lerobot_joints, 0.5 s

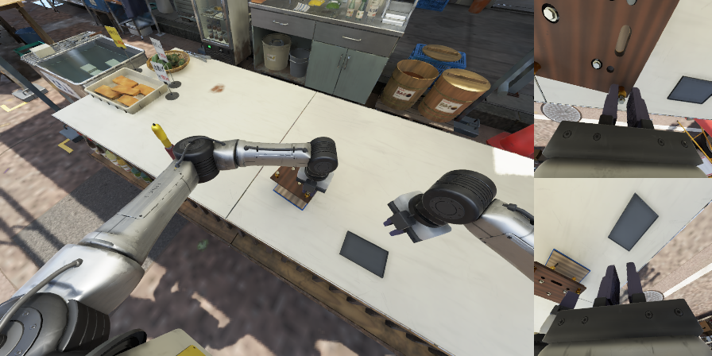R joints 88 43 -87 108 89 -92 110, 502 -184 228, 0 0 -100, -70 -71 0, 15. L joints 73 21 -79 90 75 -93 66, 544 51 147, 0 -3 -100, 1 -100 3, 17. Torso joints 305. Base. Head 30 58. Camera 220 34 680, 46 26 -85, 50 -87 0
{"right_j1.pos": 87.7, "right_j2.pos": 42.8, "right_j3.pos": -87.3, "right_j4.pos": 107.8, "right_j5.pos": 88.7, "right_j6.pos": -91.6, "right_j7.pos": 109.9, "right_grip.pos": 16, "left_j1.pos": 72.7, "left_j2.pos": 21.1, "left_j3.pos": -78.5, "left_j4.pos": 89.5, "left_j5.pos": 74.7, "left_j6.pos": -93.2, "left_j7.pos": 66.3, "left_grip.pos": 18, "t1.pos": 305.5, "forward.pos": 0.0, "left.pos": 0.0, "turn_left.pos": 0.0, "pan.pos": 29.8, "tilt.pos": 58.0}

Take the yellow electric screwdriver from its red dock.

{"right_j1.pos": 87.7, "right_j2.pos": 42.7, "right_j3.pos": -87.3, "right_j4.pos": 107.8, "right_j5.pos": 88.7, "right_j6.pos": -91.6, "right_j7.pos": 109.9, "right_grip.pos": 16, "left_j1.pos": 73.3, "left_j2.pos": 21.9, "left_j3.pos": -77.9, "left_j4.pos": 90.4, "left_j5.pos": 75.4, "left_j6.pos": -94.1, "left_j7.pos": 66.4, "left_grip.pos": 28, "t1.pos": 305.5, "forward.pos": 0.0, "left.pos": 0.0, "turn_left.pos": 0.0, "pan.pos": 30.0, "tilt.pos": 58.0}
